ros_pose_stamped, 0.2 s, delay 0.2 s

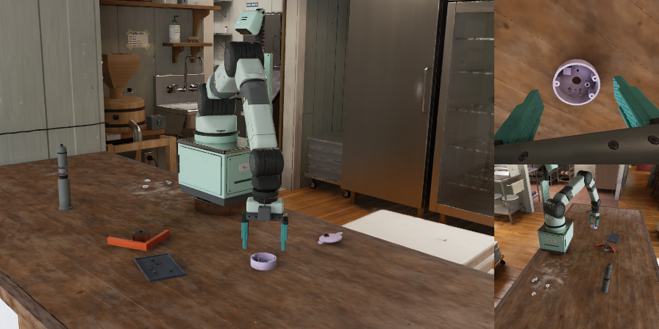R 239 460 59, 0 0 -100, -68 73 0, 90. Camera 1214 1442 597, -66 -71 -23, -74 68 1
pose: {position: {x: 0.2387, y: 0.4599, z: 0.0591}, orientation: {x: 0.365, y: -0.931, z: 0.002, w: 0.001}}
gripper: {position: 0.0904}

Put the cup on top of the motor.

pose: {position: {x: 0.2386, y: 0.4609, z: 0.0458}, orientation: {x: 0.372, y: -0.928, z: -0.001, w: -0.003}}
